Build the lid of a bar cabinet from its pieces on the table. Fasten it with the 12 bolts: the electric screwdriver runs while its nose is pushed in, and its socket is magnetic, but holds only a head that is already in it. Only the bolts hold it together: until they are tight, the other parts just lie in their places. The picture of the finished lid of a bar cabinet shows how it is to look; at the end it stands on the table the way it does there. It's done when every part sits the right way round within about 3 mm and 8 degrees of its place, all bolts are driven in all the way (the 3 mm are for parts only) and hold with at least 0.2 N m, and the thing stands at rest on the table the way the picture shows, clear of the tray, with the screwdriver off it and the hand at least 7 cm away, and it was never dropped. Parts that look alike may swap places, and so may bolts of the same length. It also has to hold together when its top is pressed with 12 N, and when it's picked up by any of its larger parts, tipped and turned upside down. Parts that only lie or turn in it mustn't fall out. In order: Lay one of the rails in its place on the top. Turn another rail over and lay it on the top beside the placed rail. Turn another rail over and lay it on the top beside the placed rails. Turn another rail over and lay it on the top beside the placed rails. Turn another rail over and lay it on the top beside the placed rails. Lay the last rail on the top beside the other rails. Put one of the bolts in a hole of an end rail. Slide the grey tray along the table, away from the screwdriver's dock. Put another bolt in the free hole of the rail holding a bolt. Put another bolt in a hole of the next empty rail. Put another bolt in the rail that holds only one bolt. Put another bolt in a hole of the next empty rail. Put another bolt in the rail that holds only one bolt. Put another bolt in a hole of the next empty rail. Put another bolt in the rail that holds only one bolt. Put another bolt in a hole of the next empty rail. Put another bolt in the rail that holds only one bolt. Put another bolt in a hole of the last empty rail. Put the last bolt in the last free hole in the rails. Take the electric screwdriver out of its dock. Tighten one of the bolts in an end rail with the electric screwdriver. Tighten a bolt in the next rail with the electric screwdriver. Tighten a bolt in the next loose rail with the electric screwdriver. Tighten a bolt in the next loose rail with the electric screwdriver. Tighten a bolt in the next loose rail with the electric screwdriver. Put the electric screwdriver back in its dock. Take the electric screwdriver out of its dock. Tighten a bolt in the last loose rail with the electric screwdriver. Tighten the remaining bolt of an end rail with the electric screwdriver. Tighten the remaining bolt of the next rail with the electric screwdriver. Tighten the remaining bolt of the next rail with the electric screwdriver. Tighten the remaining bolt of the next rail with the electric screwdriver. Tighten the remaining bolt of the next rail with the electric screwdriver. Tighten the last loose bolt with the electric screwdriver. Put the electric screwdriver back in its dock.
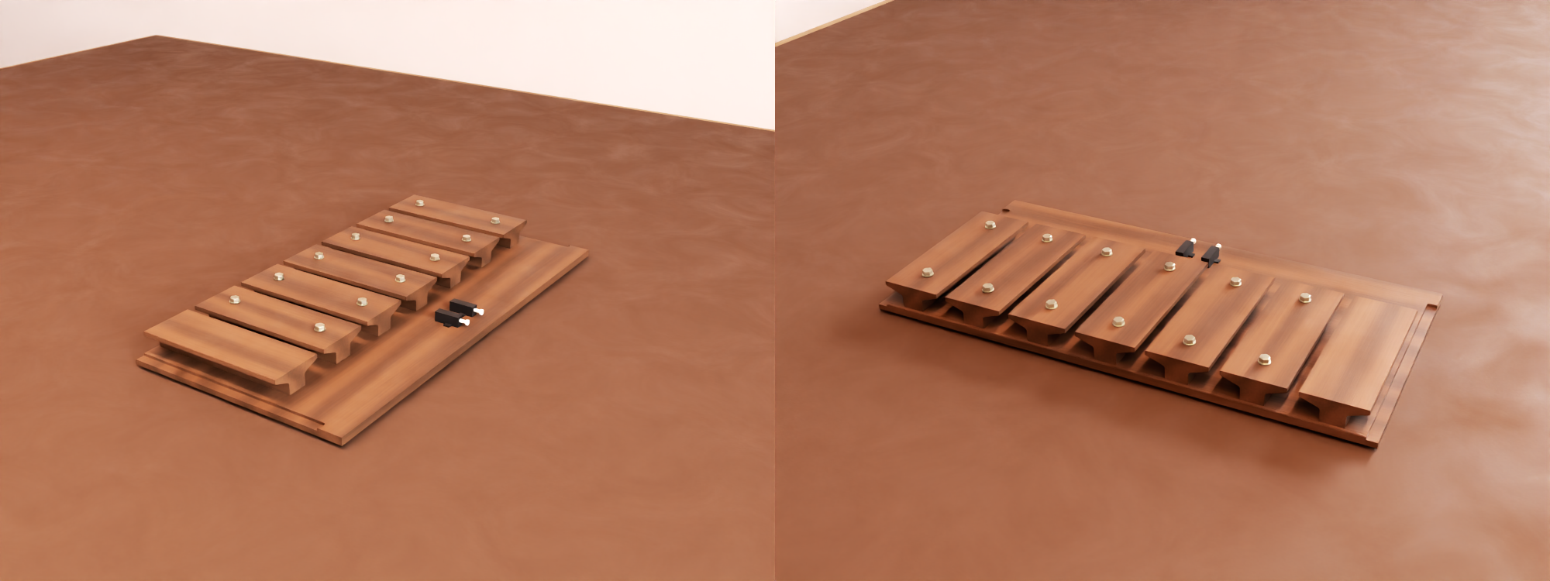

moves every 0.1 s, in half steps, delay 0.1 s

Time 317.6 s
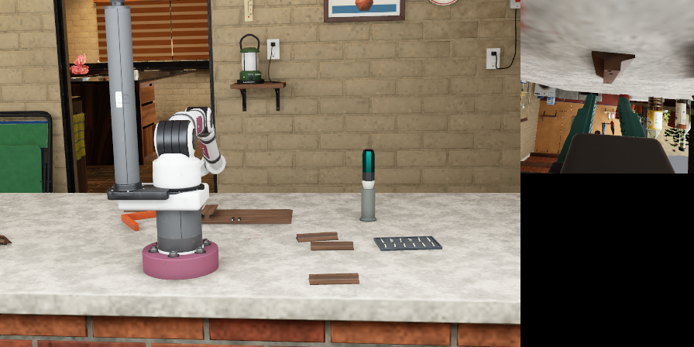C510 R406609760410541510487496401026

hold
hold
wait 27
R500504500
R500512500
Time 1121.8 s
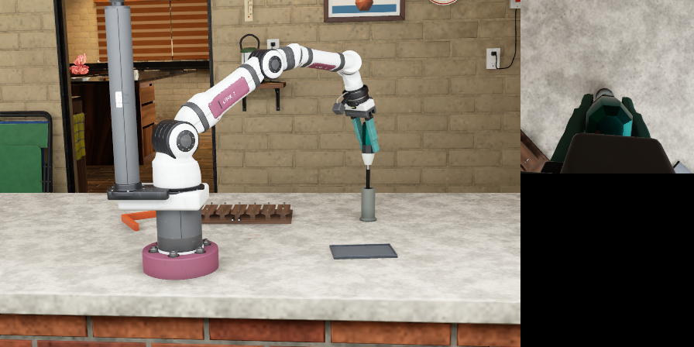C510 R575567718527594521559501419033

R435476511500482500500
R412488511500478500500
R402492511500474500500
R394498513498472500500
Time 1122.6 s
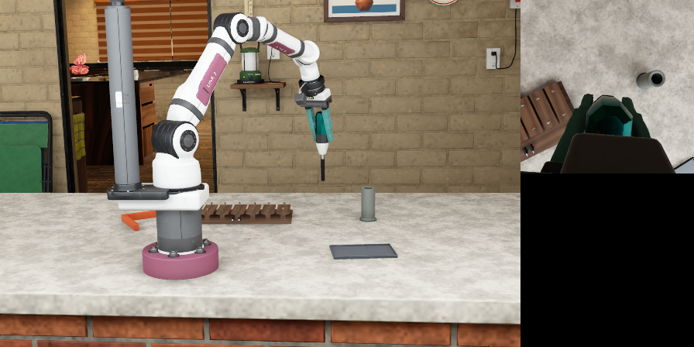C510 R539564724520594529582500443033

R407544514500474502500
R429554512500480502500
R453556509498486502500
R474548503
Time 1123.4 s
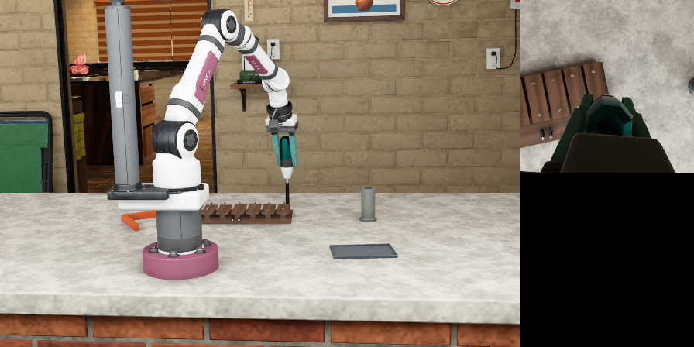C510 R520581727513594532592501460033

hold
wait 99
R496500501
R490500500
R488500500
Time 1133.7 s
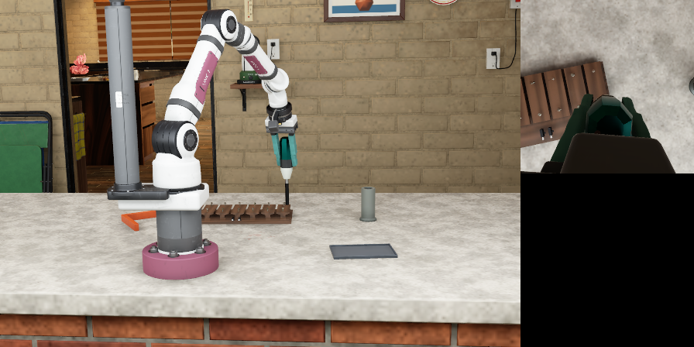C510 R519581728513594532592501460033

R488500500
R488502500
R490504500
R494504501
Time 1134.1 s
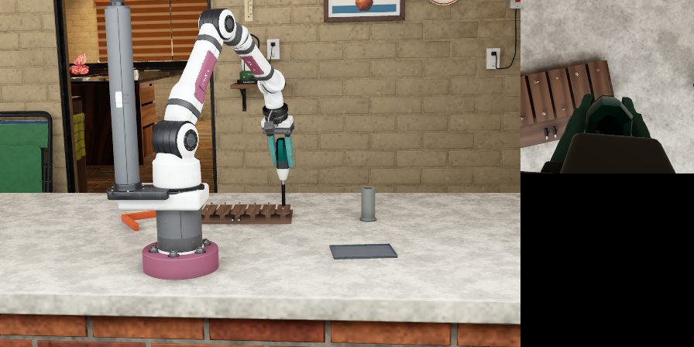C510 R517582728513594532592501460033

R496502501
R498502500
R500502500
R502502500
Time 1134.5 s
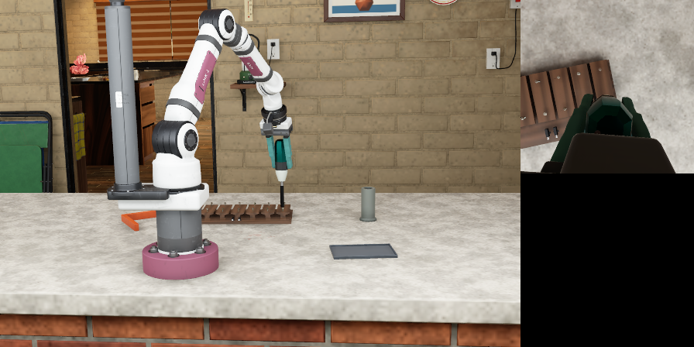C510 R516583728513594532592501460033

R502502500
R500502500
hold
hold
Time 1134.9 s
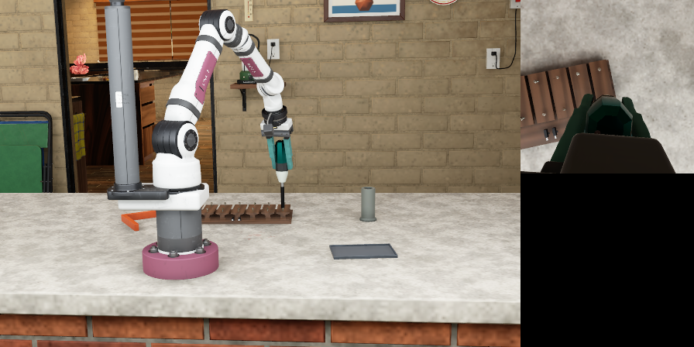C510 R516583728513594532592501460033

R500500500
hold
hold
hold
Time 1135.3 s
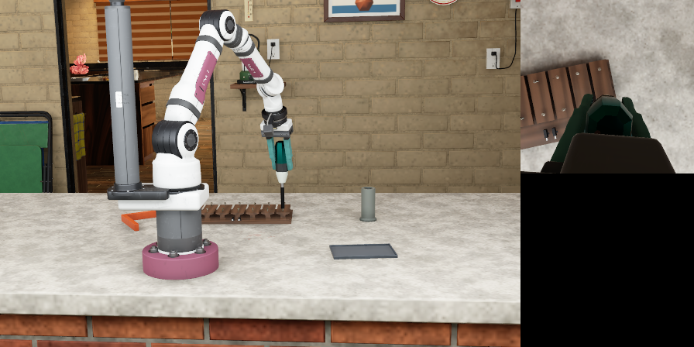C510 R516583728513594531592501460033

hold
hold
hold
hold
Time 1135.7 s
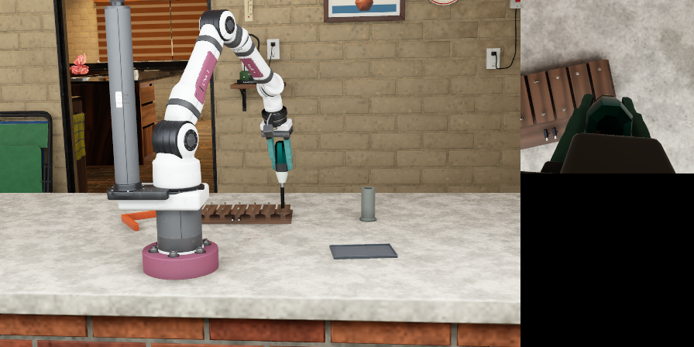C510 R516583728513594531592501460033

hold
hold
hold
hold
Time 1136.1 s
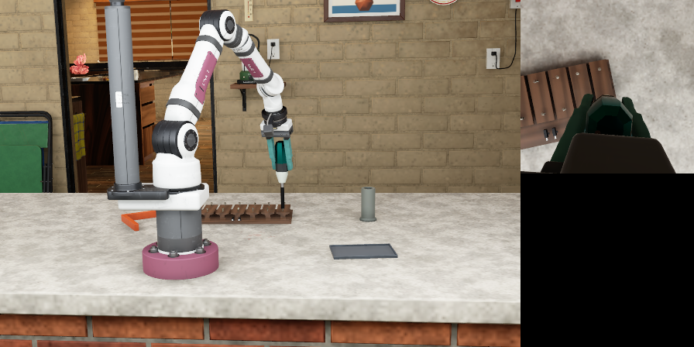C510 R516583728513594531592501460033

R502498498
hold
R502498498
R500500498
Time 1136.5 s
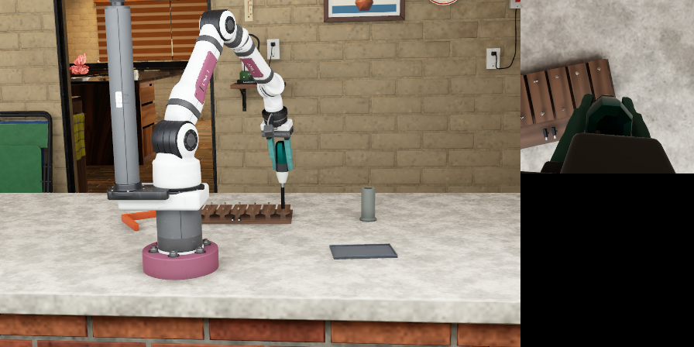C510 R517583728513594531592501460033

R500502498
R500504498
R500506500
R500508500
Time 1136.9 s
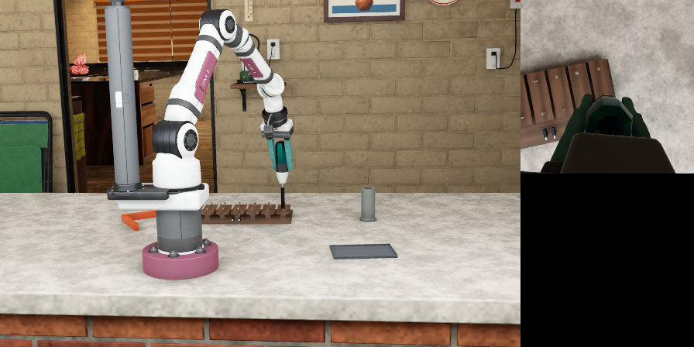C510 R517584727513594532592501460033

R502506502
hold
R500506500
hold
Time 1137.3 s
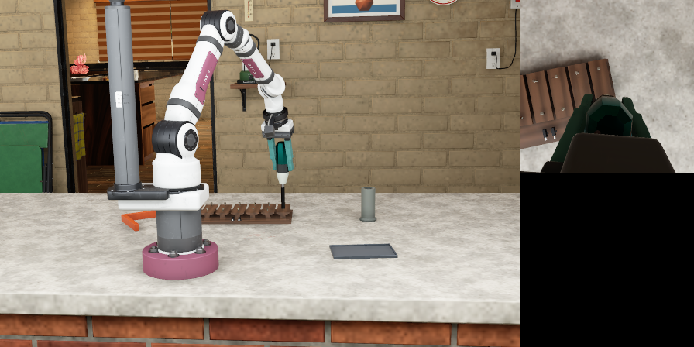C510 R517584728513594532592501460033

R500506500
R500508500
R500508498
hold
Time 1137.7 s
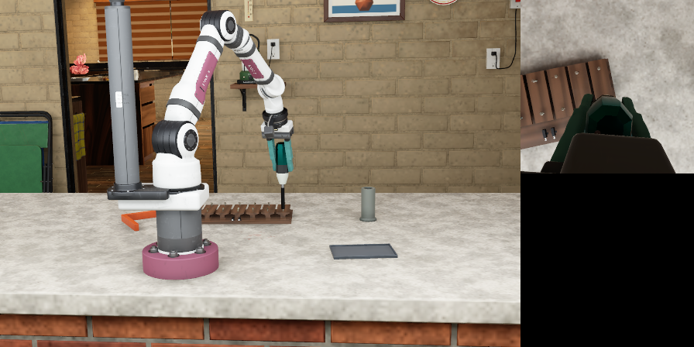C510 R517584728513594532592501460033

hold
hold
hold
R500506500
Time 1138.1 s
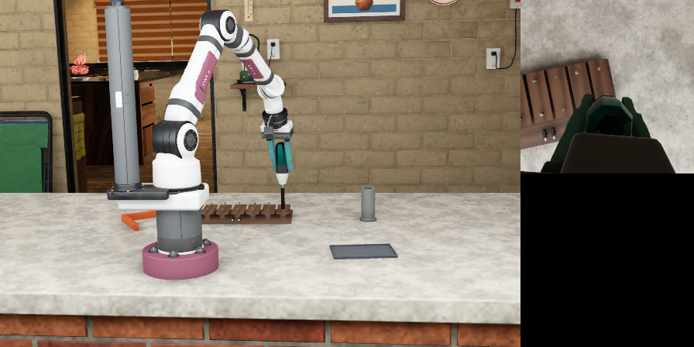C510 R517584727513594532592501460033

hold
hold
hold
hold
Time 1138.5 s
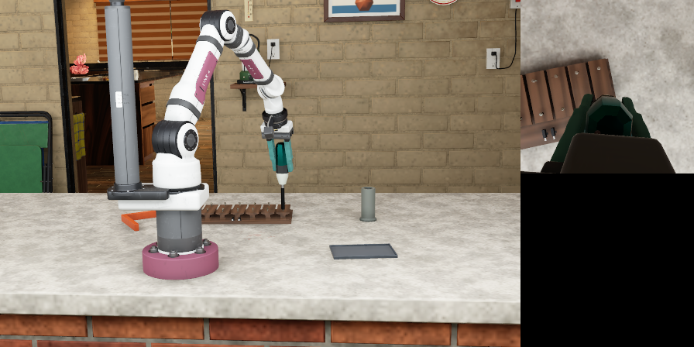C510 R517585727513594532592501460033

hold
hold
hold
hold
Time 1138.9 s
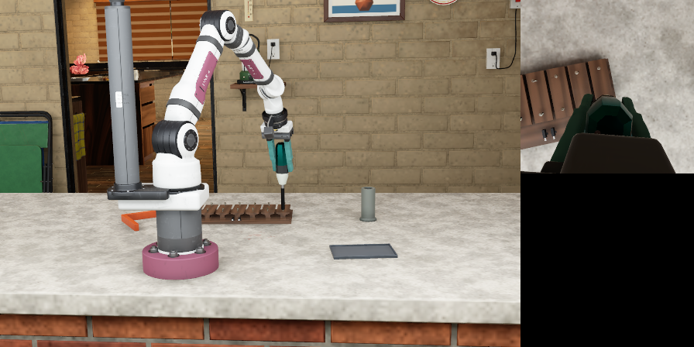C510 R517585727513594532592501460033

hold
hold
hold
hold
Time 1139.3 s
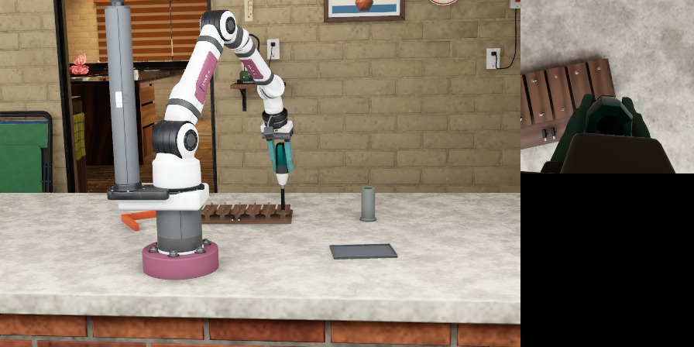C510 R517585727513594532592501460033

hold
hold
hold
hold
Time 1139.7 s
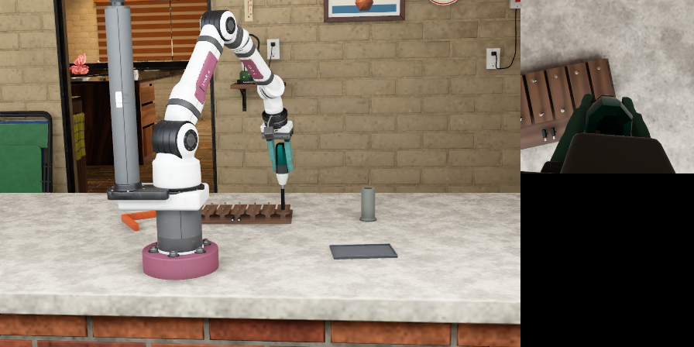C510 R517585727513594532592501460033

hold
hold
hold
hold
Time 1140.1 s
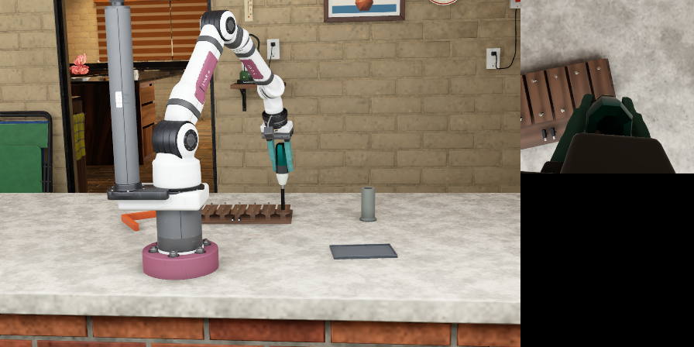C510 R517585727513594532592501460033

hold
hold
hold
hold
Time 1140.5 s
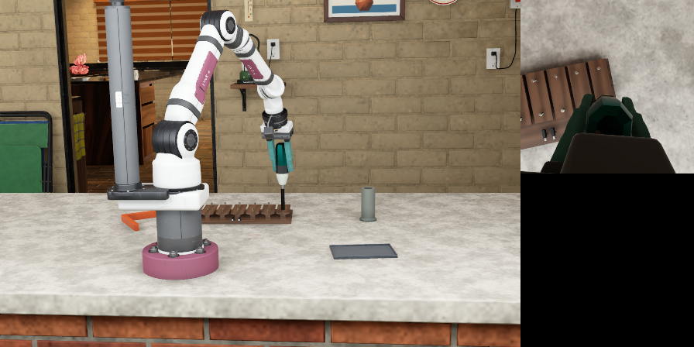C510 R517585727513594532592501460033

hold
hold
hold
hold
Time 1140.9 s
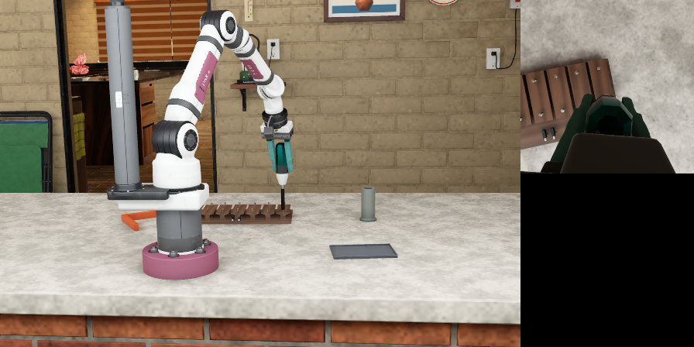C510 R517585727513594532592501460033

hold
hold
hold
hold
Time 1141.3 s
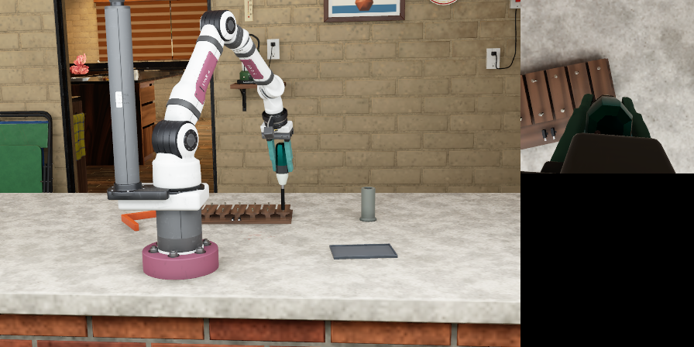C510 R517585727513594532592501460033

hold
hold
hold
hold
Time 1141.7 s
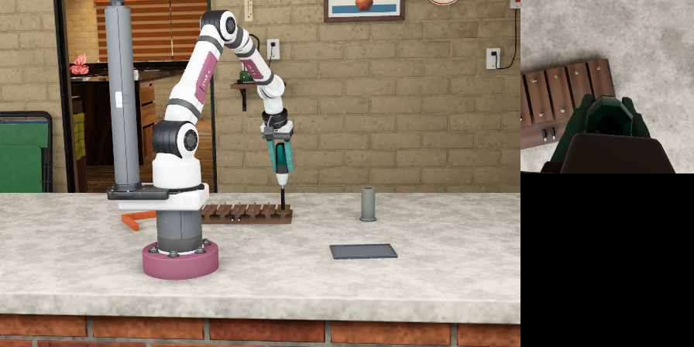C510 R517585727513594532592501460033

hold
hold
hold
hold
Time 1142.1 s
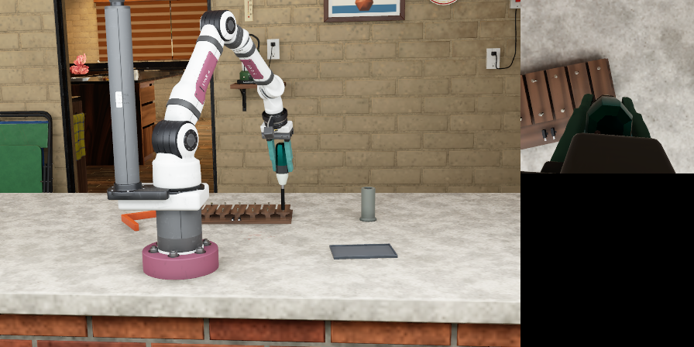C510 R517585727513594532592501460033

R500502500
R500498500
R500496498
R500496498
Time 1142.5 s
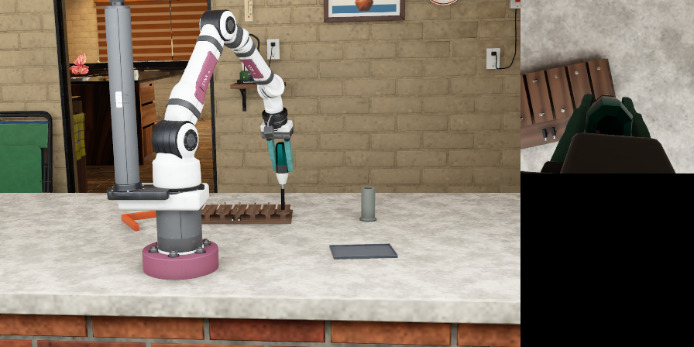C510 R517584727513594532592501460033

R500494498
R502494500
hold
R500500500
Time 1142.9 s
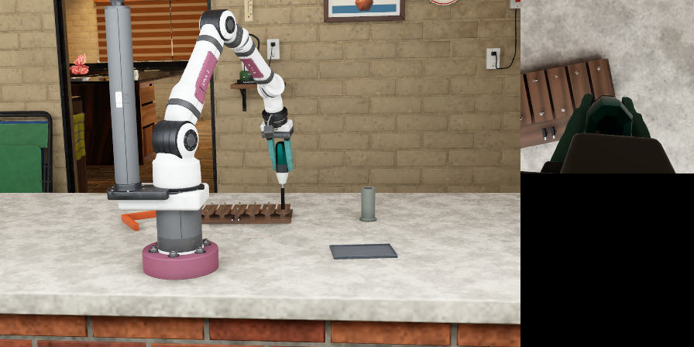C510 R517584727513594532592501460033

R500502500
R500504500
R500504500
hold
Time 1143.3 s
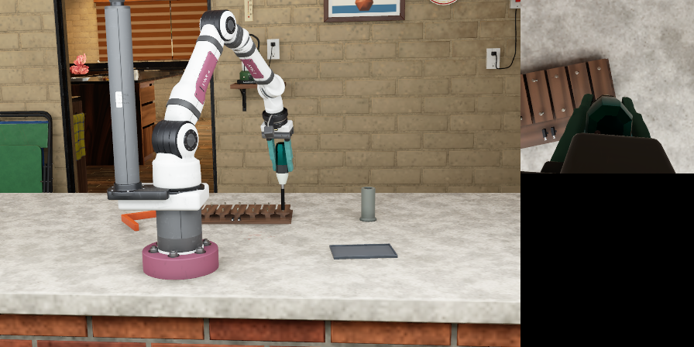C510 R517584727513594532592501460033

R498504500
R498504502
hold
R500506502
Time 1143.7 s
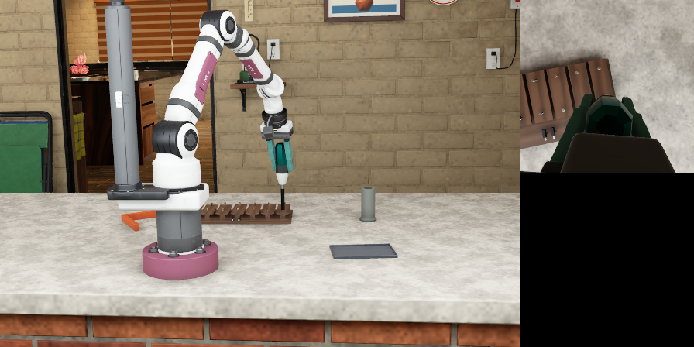C510 R516584727513594531592501460033

hold
hold
hold
hold
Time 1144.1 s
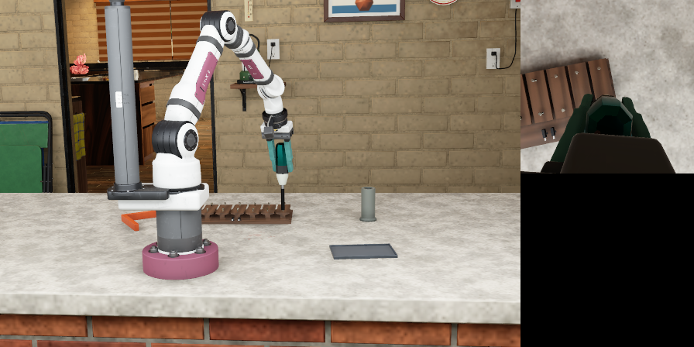C510 R517585727513594531592501460033

hold
hold
hold
hold
